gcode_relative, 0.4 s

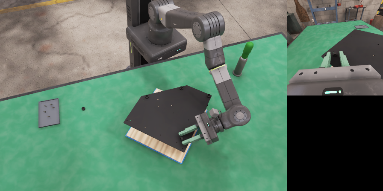R 698 -330 141, -28 -88 -39, -95 30 0, 29. Camera 996 -699 1057, -49 31 -81, 53 85 0

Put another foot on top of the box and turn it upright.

G91 G1 X0.2 Y-1.0 Z4.8 A7.1 B-2.4 C-0.1 S28.5
